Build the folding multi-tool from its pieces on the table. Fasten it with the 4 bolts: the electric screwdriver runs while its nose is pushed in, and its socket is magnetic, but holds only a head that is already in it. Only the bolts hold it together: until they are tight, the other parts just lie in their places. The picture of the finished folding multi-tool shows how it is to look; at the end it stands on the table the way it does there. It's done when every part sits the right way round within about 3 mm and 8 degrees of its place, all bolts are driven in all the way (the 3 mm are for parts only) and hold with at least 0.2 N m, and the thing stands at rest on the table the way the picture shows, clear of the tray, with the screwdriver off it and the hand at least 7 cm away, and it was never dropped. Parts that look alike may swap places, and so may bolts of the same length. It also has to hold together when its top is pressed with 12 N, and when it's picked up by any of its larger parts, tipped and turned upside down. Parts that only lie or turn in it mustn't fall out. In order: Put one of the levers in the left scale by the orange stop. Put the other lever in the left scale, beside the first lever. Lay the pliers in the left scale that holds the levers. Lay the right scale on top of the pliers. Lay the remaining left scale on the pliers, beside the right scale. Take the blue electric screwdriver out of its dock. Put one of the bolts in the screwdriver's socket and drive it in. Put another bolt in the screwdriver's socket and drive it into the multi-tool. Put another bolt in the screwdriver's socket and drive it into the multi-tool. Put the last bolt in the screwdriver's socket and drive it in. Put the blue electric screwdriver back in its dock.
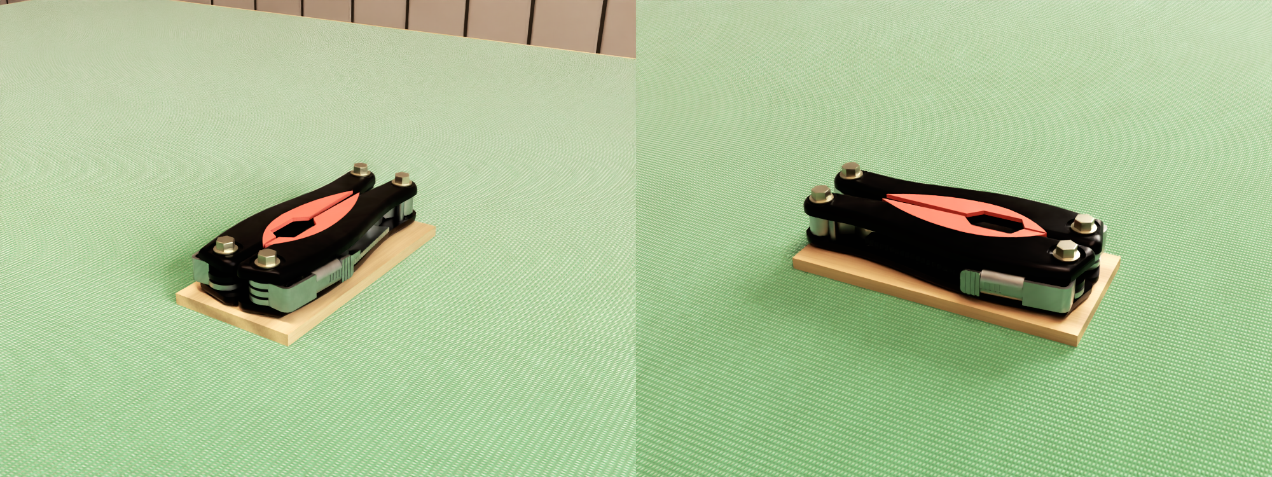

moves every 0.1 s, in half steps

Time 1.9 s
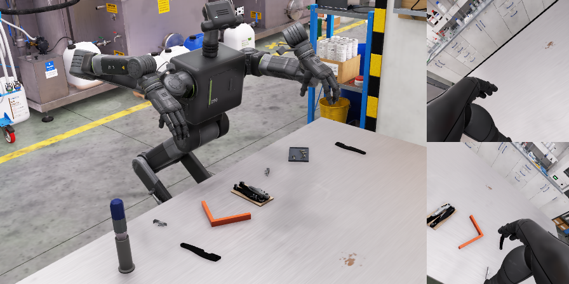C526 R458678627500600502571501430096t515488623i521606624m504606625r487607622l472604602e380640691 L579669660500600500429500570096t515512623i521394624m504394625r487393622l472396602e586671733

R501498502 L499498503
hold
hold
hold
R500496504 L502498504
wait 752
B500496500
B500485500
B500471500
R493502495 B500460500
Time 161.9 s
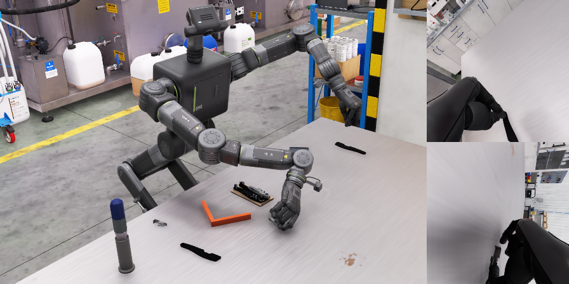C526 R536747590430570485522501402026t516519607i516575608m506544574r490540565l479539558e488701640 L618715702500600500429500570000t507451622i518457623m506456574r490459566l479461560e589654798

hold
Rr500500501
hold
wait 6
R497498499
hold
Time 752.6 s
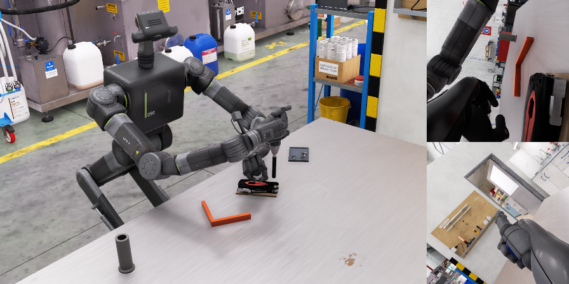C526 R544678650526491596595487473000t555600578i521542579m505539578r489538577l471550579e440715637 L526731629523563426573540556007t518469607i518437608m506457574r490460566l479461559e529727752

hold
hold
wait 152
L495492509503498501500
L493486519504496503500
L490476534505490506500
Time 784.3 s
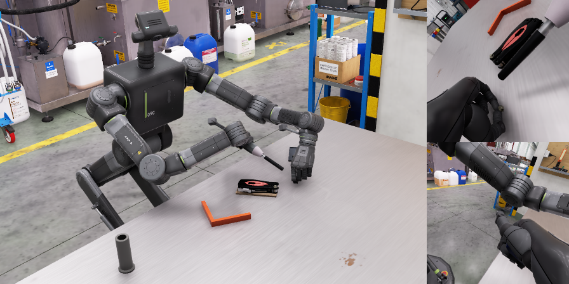C526 R506731689473589537547479585000t555600578i521542579m505539578r489538578l471550579e439720639 L564749656500600500542500591000t517460605i519446607m507455563r490457556l478458551e536711741

R504560500475480485500
R506556499479484488500
R506548499485490492500
R504540498491494495500
R499528498
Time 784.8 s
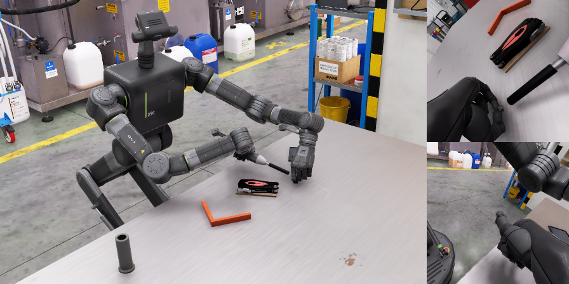C526 R508744688474594522537488592000t555600578i521542579m505539578r489538578l471550579e441720642 L564749656500600500542500591000t517460605i519446607m507455563r490457556l478458551e536711741

R499516498498500496500
R499504498
R497498499498500496500
hold
hold
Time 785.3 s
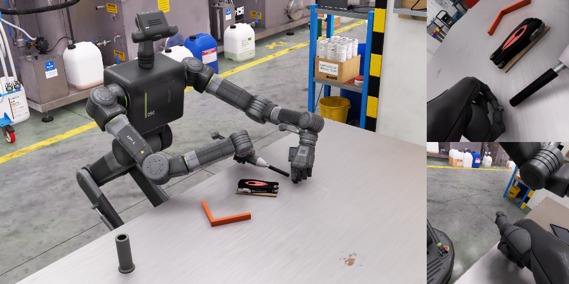C526 R508746688475594522537488592000t555600578i521542579m505539578r489538578l471550579e440721642 L564749656500600500542500591000t517460605i519446607m507455563r490457556l478458551e536711741

hold
hold
hold
hold
hold
R500496500500500496500
Lt502496499
hold
R497494499
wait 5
Li501506496
hold
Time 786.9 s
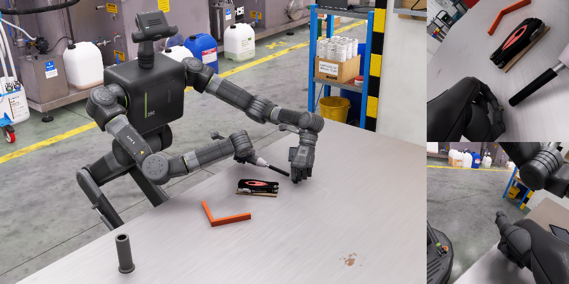C526 R508746688476595522536487592000t555600578i521542579m505539578r489538578l471550579e440722642 L564749656500600500542500591000t518460605i519446607m507455563r490457556l478458551e536711741

hold
hold
hold
hold
hold
hold
hold
hold
hold
hold
Lt501496500
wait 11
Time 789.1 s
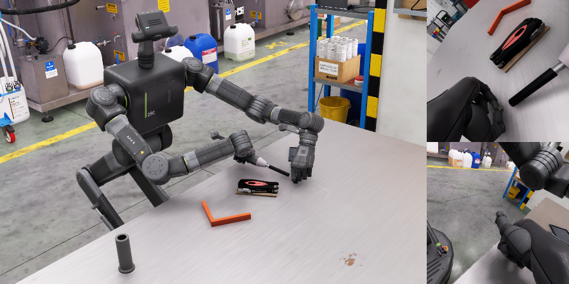C526 R508746688476595522536487592000t555600578i521542579m505539578r489538578l471550579e440722642 L564749656500600500542500591000t517461606i519446607m507455563r490457556l478458551e536711741

R499498494
R503500488499498498500
R505502482498496496500
R505502482500494496500
R505502482
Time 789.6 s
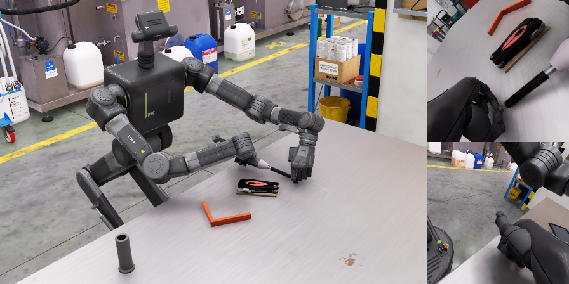C526 R509748685476595522534486593000t555600578i521542579m505539578r489538578l471550579e440721642 L564749656500600500542500591000t517461606i519446607m507455563r490457556l478458551e536711741

R503502483498496496500
R503500488 L496502502
R504498494
R505496496
R503496496
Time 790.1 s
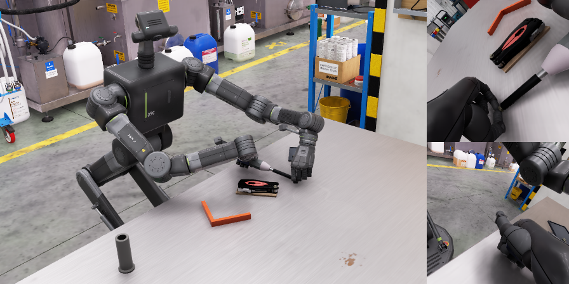C526 R511748682477595521532487594000t555600578i521542579m505539578r489538578l471550579e442719642 L564749656500600500542500591000t517461606i519446607m507455563r490457556l478458551e536711741

R503496496
R503496496
R505498496 Lt502496499
R506498495
R508498494
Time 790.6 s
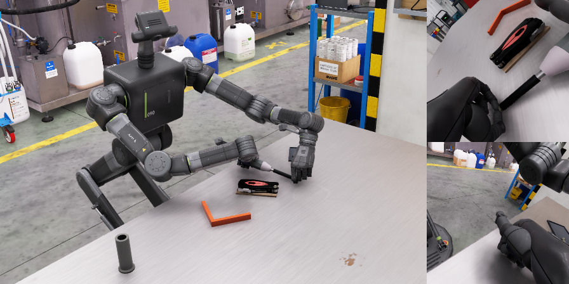C526 R512749682477595521532487594000t555600578i521542579m505539578r489538578l471550579e442719643 L564749656500600500542500591000t517461606i519446607m507455563r490457556l478458551e536711741

R508498494
L495504503
R505496496
R505496493
hold
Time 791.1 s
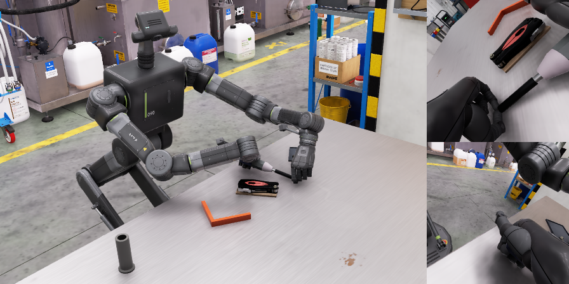C526 R513749681477595521532487594000t555600578i521542579m505539578r489538578l471550579e443718643 L564749656500600500542500591000t517460605i519446607m507455563r490457556l478458551e536711741

R502496495 L495506504
hold
hold
Lt502497500i501505497
L495502503t502498500r500500501
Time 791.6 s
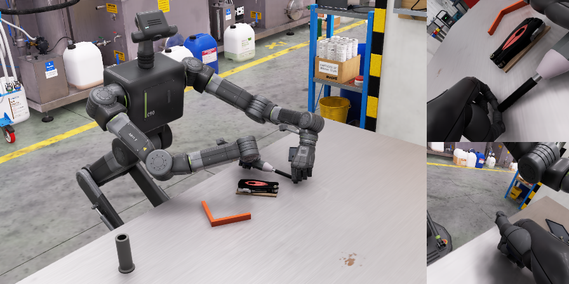C526 R513749681478595521532487594000t555600578i521542579m505539578r489538578l471550579e443718643 L564749656500600500542500591000t517460605i519446607m507455563r490457556l478458551e536711741

Lm500501501r500501501l501501501
L495506503i501504498m500501502r500501502l501501502
hold
L493504503m500500502
L493506503r500500501l500500501
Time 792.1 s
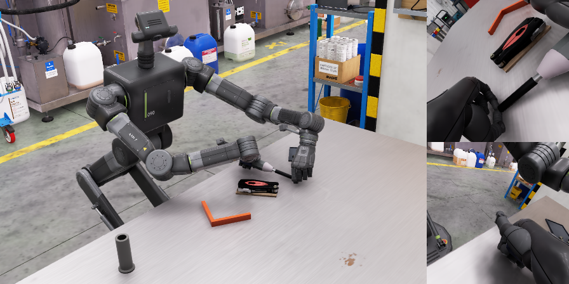C526 R513749681478595521532487594000t555600578i521542579m505539578r489538578l471550579e443718643 L564749656500600500542500591000t517460605i519446607m507456565r490458558l479459553e536711741

R499496498 Lm500500502
R497494499
R496494500
R496494500 Lt501498500i500503498r500501501
R496494500 Lt500499500i500501499
Lt499500500i500499500r500500499
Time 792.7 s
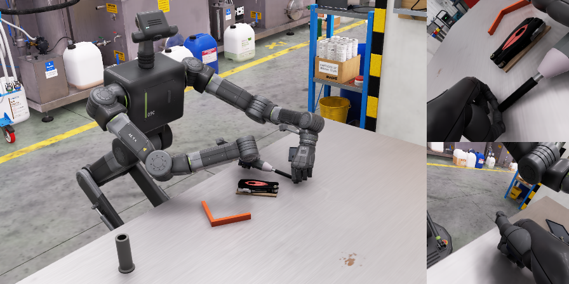C526 R512749681477595521532487594000t555600578i521542579m505539578r489538578l471550579e443718643 L564749656500600500542500591000t517460605i519445606m507456567r490459560l479459553e536711741

Lt500501500r500499499
Lt500502500i500498500
Lt501503500i500497501
Lt500504501i499495501
Lt501507502i499493502m500500502r500500502l500501502
Lt500508503i498492503m500501505r499500503l500502503
Lt501508502i499492503r500502506
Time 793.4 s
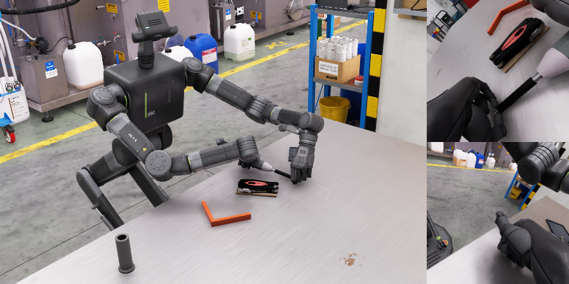C526 R512749681477595521532487594000t555600578i521542579m505539578r489538578l471550579e443718643 L563750656500600500542500591003t517466605i519441606m507456569r490458560l478460555e536711741

Li499493503m499500505l501501503
L500502504t501505502r500501504l501500504
L500498504t500500501i499499501l500500503
L499496503t500496499i500503499m500500499r500500499l500499500
Lt500493498i501507498m500500497r500500497l500500497
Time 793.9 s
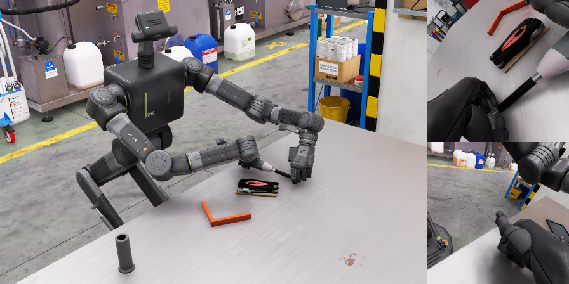C526 R512749681477595521532487594000t555600578i521542579m505539578r489538578l471550579e443718643 L564749656500600500542500591008t518470606i518437607m506456573r490459565l479461559e536711741

hold
Lt500501501i500498501m500500499r499500500l501500500
Li499496502m500500502r500500502l500500502
Li499495502
Li499499501m500500502r500500502l500500502
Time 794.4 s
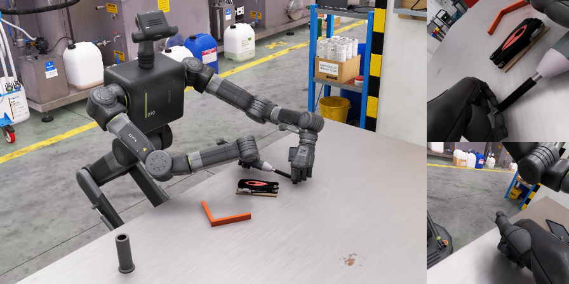C526 R512749681477595521532487594000t555600578i521542579m505539578r489538578l471550579e443718643 L564749656500600500542500591006t518468606i518438608m506457573r490459565l479461559e536711741

Lm500500502
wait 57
Li500500501
hold
hold
hold
hold
hold
hold
hold
hold
hold
hold
Li499500500
hold
hold
hold
hold
hold
hold
hold
Li500499500
hold
hold
hold
hold
hold
R494492501
R490488503
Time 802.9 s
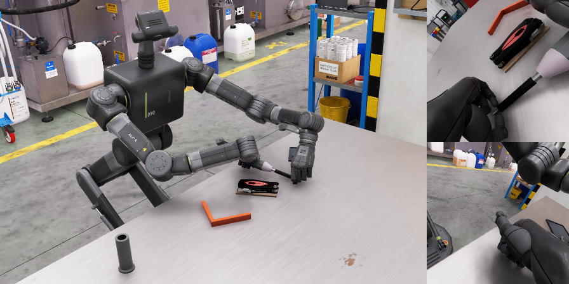C526 R512748681477595521532487594000t555600578i521542579m505539578r489538578l471550579e443718643 L564749656500600500542500591006t518468606i518437607m506457574r490459566l479461560e536711741

R484478508 Li500500501
R478468510e489496487
R475456512503500501500 Li499500501
R475446512506502504500
R481438507511506510500e498484483 L496494500
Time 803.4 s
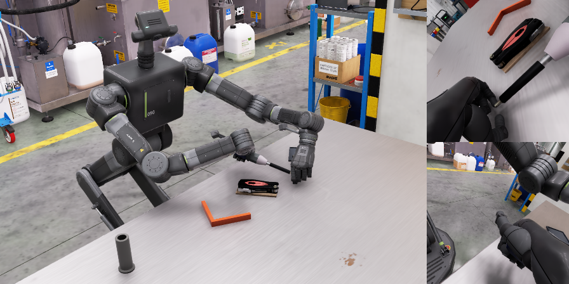C526 R507741684475594523533486593000t555600578i521542579m505539578r489538578l471550579e440718640 L564749656500600500542500591006t518468607i518438608m506457574r490459566l479461560e536711741

R488432499516510515500e502470477 L497486499
R496430491520512519500 L495474498498500501500
R498426486524514522500e508472485 L490460494498498505500i500500499
R499426485526514525500e507466481 L478448486495498513500
R501428484526516525500 L467438474492498520500
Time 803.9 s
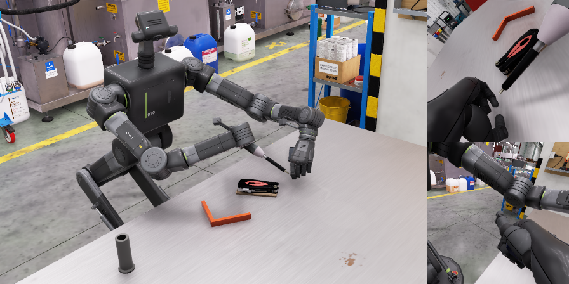C526 R506723683462582543546476586000t555600578i521542579m505539578r489538578l471550579e441711635 L562742655495600499541503591006t518468607i518437608m506457574r490459566l479461560e537709740

R499432485525514524500 L454438464488498526500
R496434482525514524500 L446442457486498531500
R495434480523514525500 L439454452486498536500
R496434478524516526500e495488489 L437462448487496537500
R498434477525514524500 L435474447486496536500
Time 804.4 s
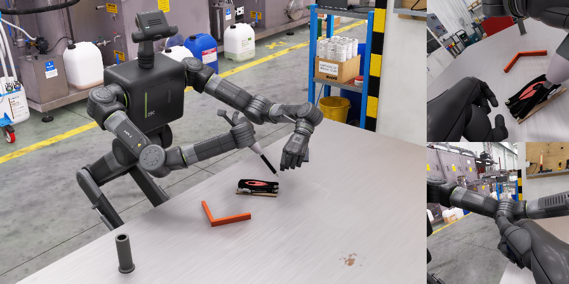C526 R505706679452560565563472572000t555600578i521542579m505539578r489538578l471550579e441708633 L548729643469594487535524590006t518468607i518437608m506457574r490459566l479461560e534708733

R499432476525514524500 L433484448486496536500
R499432479525514524500 L433496448485498534500
R499432479524516526500 L439504452487498533500
R498432477524514526500 L449514458489498528500
R499434474525514524500e488494484 L459520471493498521500
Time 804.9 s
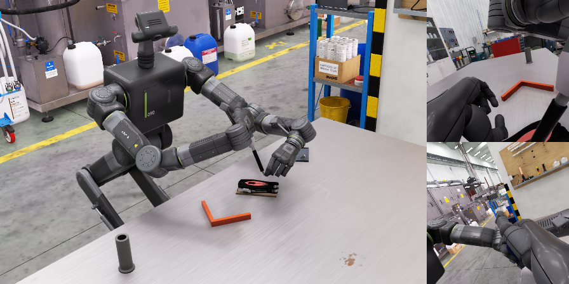C526 R505689674451532581578474557000t555600578i521542579m505539578r489538578l471550579e439708631 L532728630444579477524543587006t518468607i518437608m506457574r490459566l479461560e526714725

R499438470525514524500 L472522483494498514500
R499448465523516525500 L486516494
R498462463523514525500 L495508498
R497484461522514523500
R498508468518510518500
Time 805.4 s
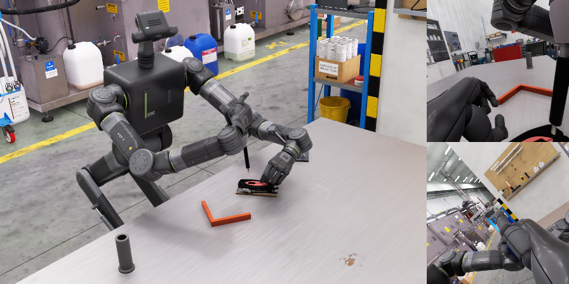C526 R506677665458503591589481541000t555600578i521542579m505539578r489538578l471550579e433709627 L528732627439575474520546586006t518468607i518437608m506457574r490459566l479461560e523717724

R498520477513508514500
R497524488508506507500 L499498503
R496516497
R496508502500500500500
R497500504
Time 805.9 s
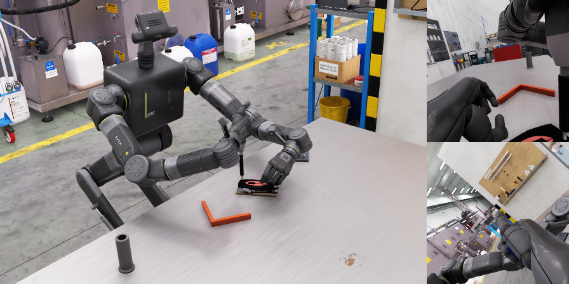C526 R506682661463493592592485536000t555600578i521542579m505539578r489538578l471550579e430714627 L529732627439575474520546586006t518468607i518437608m506457574r490459566l479461560e523717724

hold
R499496503497500499500
hold
hold
hold
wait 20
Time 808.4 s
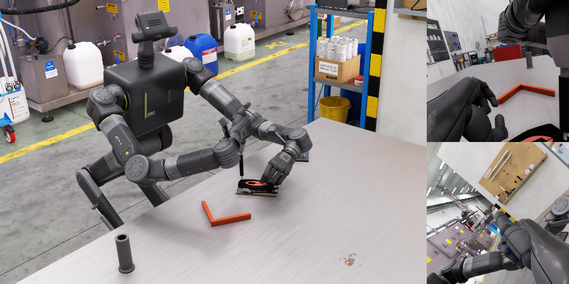C526 R506682661462493592592485536000t555600578i521542579m505539578r489538578l471550579e430714627 L529732627439575474520546586006t518468607i518437608m506457574r490459566l479461560e523717724

hold
hold
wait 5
R497500504
R496504506
hold
